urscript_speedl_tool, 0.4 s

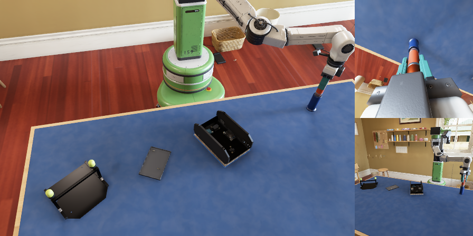R 676 896 989, 0 100 1, -61 1 -79, 30. Base. Camera 1819, 0 75 66, 100 0 0

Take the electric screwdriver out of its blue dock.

speedl(in_tool([0.001, 0.002, -0.145, 0.00, 0.00, 0.00]), a=5)
rq_move(255)
set_base([0.000, 0.000, 0.000])
